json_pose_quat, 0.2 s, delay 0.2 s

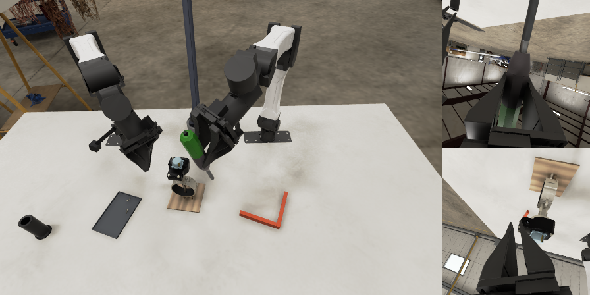R 375 -99 218, 32 47 -82, -92 -5 -39, 11. L 425 69 309, 62 -66 -42, 72 69 -4, 30. Camera 752 130 717, -66 -3 -75, 0 100 -3
{"right": {"position": [0.375, -0.099, 0.218], "rotation": [0.297, -0.723, 0.623, 0.034], "gripper": 0.011}, "left": {"position": [0.425, 0.069, 0.309], "rotation": [0.489, 0.321, 0.779, -0.225], "gripper": 0.030}}

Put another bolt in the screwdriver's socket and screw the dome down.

{"right": {"position": [0.384, -0.116, 0.202], "rotation": [0.262, -0.642, 0.719, 0.048]}, "left": {"position": [0.408, 0.126, 0.316], "rotation": [0.520, 0.233, 0.810, -0.143], "gripper": 0.020}}
